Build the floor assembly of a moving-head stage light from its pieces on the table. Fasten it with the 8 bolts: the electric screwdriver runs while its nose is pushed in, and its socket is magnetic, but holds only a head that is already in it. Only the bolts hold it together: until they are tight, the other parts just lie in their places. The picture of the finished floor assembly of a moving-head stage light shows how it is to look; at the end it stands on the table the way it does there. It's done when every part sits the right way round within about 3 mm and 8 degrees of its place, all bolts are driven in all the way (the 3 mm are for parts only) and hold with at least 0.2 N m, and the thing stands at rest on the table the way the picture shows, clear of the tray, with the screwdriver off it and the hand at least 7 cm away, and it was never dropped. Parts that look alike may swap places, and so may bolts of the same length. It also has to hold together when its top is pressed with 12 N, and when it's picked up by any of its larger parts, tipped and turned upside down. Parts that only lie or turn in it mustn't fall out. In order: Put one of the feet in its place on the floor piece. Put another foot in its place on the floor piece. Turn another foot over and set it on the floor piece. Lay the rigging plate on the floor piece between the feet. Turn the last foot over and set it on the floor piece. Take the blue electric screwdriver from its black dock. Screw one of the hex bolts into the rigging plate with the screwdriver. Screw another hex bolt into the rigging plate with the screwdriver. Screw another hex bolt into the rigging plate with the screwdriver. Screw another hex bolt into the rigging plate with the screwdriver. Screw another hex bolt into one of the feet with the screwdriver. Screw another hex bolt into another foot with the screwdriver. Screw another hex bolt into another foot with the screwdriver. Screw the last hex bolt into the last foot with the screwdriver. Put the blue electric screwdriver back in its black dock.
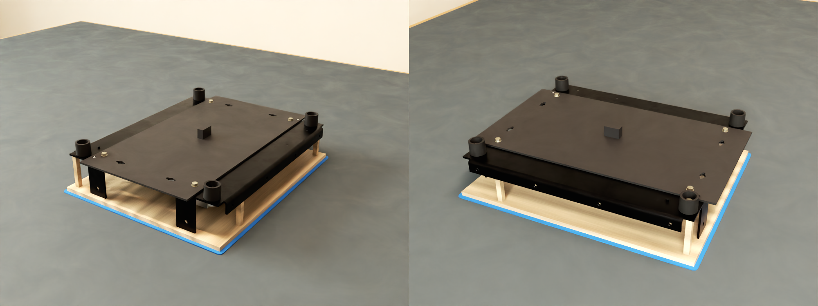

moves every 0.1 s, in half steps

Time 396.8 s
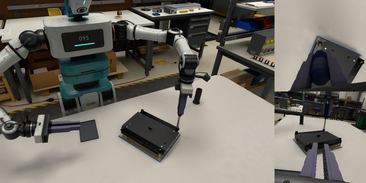C534 R439650407595515528528501404014e320613430 L559648434501600496493496400029e554580508

hold
L499512504
hold
hold
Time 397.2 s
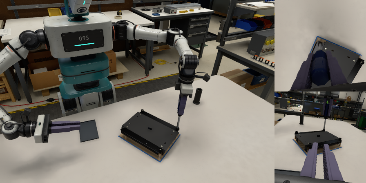C534 R439650407595515528528501404014e320613430 L559648434501600496493496400029e554580508

L499512503
hold
hold
hold
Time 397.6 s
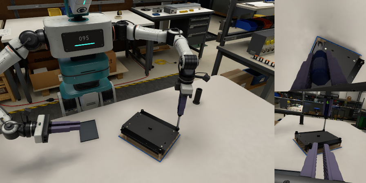C534 R439650407595515528528501404014e320613430 L559648434501600496493496400029e554580508

hold
hold
hold
hold
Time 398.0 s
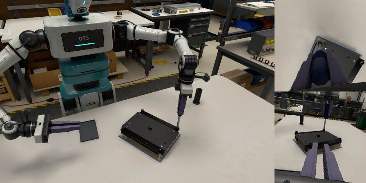C534 R439650407595515528528501404014e320613430 L559648434501600496493496400029e554580508

L499512503
hold
hold
hold
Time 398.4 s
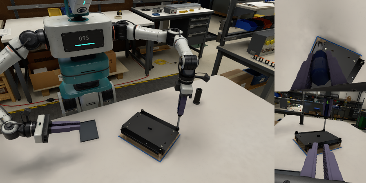C534 R439650407595515528528501404014e320613430 L559648434501600496493496400029e554580508

L501512504
hold
L499512503
L499512503
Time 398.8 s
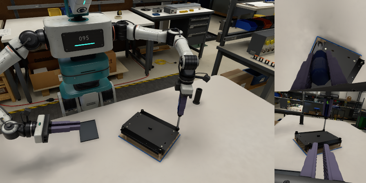C534 R439650407595515528528501404014e320613430 L559648434501600496493496400029e554580508

hold
hold
hold
hold
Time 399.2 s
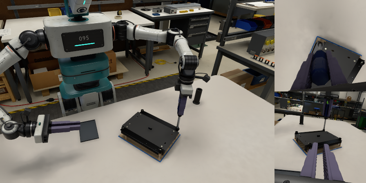C534 R439650407595515528528501404014e320613430 L559648434501600496493496400029e554580508

hold
L499512504
hold
hold
L499512503
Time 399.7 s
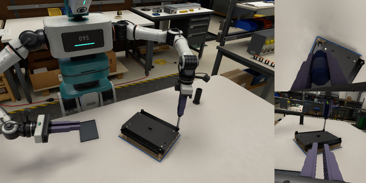C534 R439650407595515528528501404014e320613430 L559648434501600496493496400029e554580508

hold
hold
hold
L499512504
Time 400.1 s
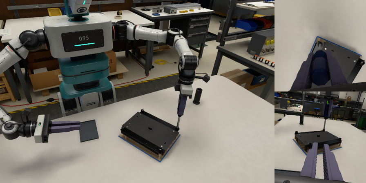C534 R439650407595515528528501404014e320613430 L559648434501600496493496400029e554580508

L499514504
hold
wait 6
L499504504
L499490504
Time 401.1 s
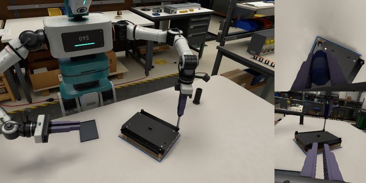C534 R439650407595515528528501404014e320613430 L559648434501600496493496400029e554580508

L499478504
L499466503
L499464503
L497476499
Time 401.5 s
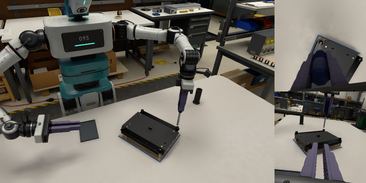C534 R440650407595515528529501404014e320613430 L559642434500600497493497400029e554578508

hold
L500496500
hold
L500498500
hold
L500490500
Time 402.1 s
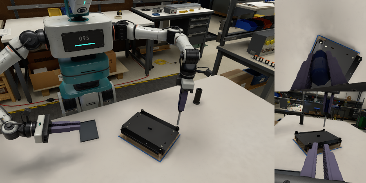C534 R440650407595515528528501404014e320613430 L559641434500600497493497400029e554578508

L499472498
L505452507
L516438526500496500500
L530436547500494500500e508472540
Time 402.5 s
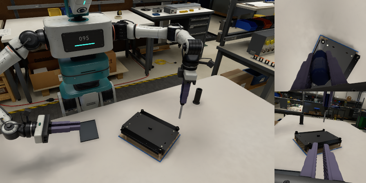C534 R440650407595515528529501404014e320613430 L561630438501600497495497400029e554574510

Re501494496 L541444566500492500500
L547456576500490500500
L552468583500490500500
L555480586502490499500
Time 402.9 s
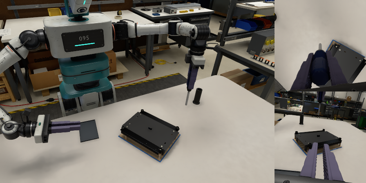C534 R440650407595515528528501404014e320612429 L572622455501600496502496400029e557571524

L555488586502490499500
L555494586503490501500
L557494586501490502500
L556496584500488500500
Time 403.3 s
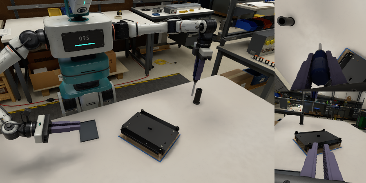C534 R440650407595515528529501404014e320612429 L584620474500600497510497401029e557573539

L554500585501488497500
L557504586502490499500
L557508586500490500500
L557516586500490500500
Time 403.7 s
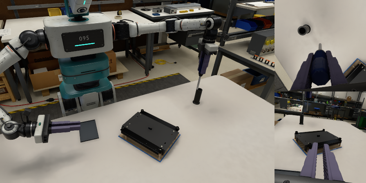C534 R440650407595515528528501404014e320612429 L597622493501600497518497402029e555575550

L553522587502490499500
L546526579502490499500
L535528560501492497500
L522526537
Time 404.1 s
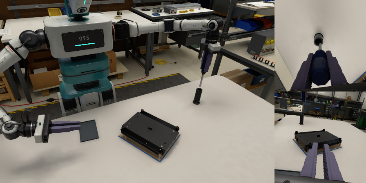C534 R440650407595515528528501404014e320612429 L606628509501600498524497403029e552577558

L509520514500498500500
L501514502
hold
hold
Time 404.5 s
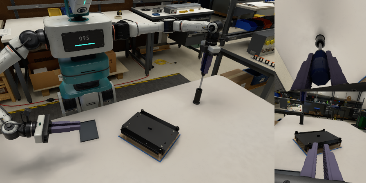C534 R440650407595515528528501404014e320612429 L606631510501600497525497403029e552577559

hold
hold
L500502500
L500512500
L500524500
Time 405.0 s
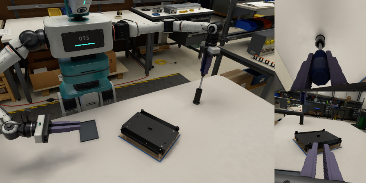C534 R440650407595515528528501404014e320612429 L606633510501600497525497403029e552577559

L500534500
L498546501
L497556499
L497564499
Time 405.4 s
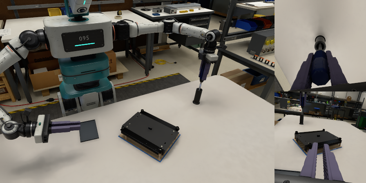C534 R440650407595515528528501404014e320612429 L606645510501600498525497403029e551578560

L500568500
L500558500
L500538500
L500522500
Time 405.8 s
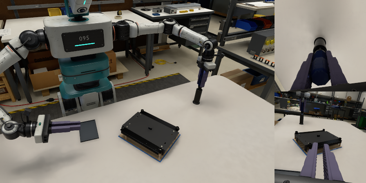C534 R440650407595515528528501404014e320612429 L606656510501600497525497403029e552579559

L500516500
L500514500
L498512501
L498506501
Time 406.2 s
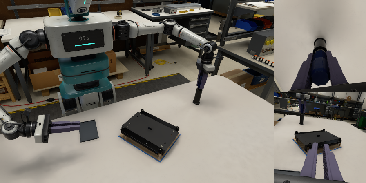C534 R440650407595515528528501404014e320612429 L606660510501600498525497403029e552579559

L499502498
L499502498
hold
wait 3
L497500499500500500527
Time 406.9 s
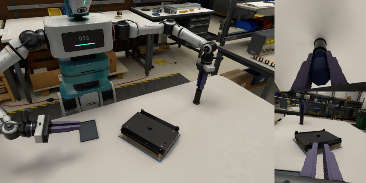C534 R440650407595515528528501404014e320612429 L606660510501600498525497403029e552580559

hold
hold
hold
hold
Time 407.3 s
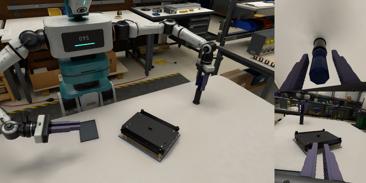C534 R440650407595515528528501404014e320612429 L605660509501600498525497403056e552580559

hold
L501492502
L500476500
L502454499
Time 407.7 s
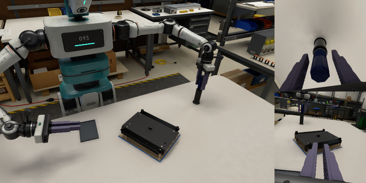C534 R440650407595515528528501404014e320612429 L606658509501600498525497403056e552579559

L500436500
L499424498
L502416499
L502420499
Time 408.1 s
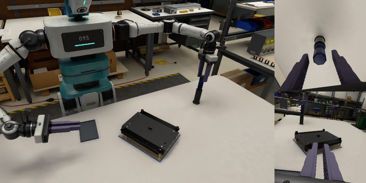C534 R440650407595515528528501404014e320612429 L606641509502600497525497403056e551578560

L502432499
L500450500
L498468501
L498482501
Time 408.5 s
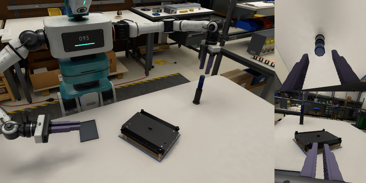C534 R440650407595515528528501404014e320612429 L606629510501600498525497403056e552577559

hold
hold
hold
hold
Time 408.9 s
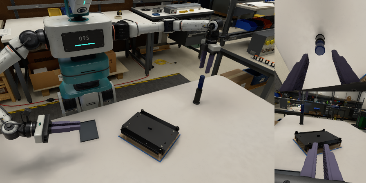C534 R440650407595515528528501404014e320612429 L606629510501600498525497403056e552577558

hold
hold
hold
hold
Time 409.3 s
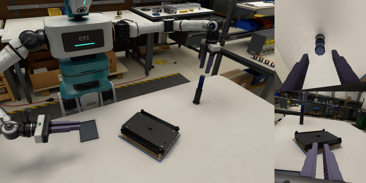C534 R440650407595515528528501404014e320612429 L606629510501600498525497403056e552577558

done
